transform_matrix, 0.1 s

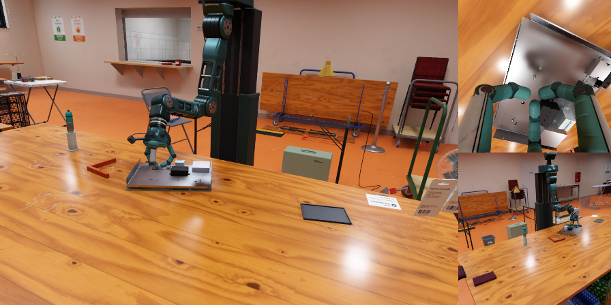R 482 7 66, 0 0 -100, -91 -41 0, 15, tips 0 -16 136, 14 8 137, -14 8 136. Base. Camera 1225 714 494, -83 -45 -34, -49 87 5
matrix: 0.407 -0.914 -0.003 0.482 -0.914 -0.407 -0.004 0.007 0.002 0.005 -1.000 0.066; gripper: 0.015; thumb: 0.000 -0.016 0.136; index: 0.014 0.008 0.137; middle: -0.014 0.008 0.136
base: 0.000 0.000 0.000

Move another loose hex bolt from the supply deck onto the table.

matrix: 0.407 -0.914 -0.003 0.482 -0.914 -0.407 -0.004 0.007 0.002 0.005 -1.000 0.062; thumb: 0.000 -0.015 0.136; index: 0.013 0.008 0.137
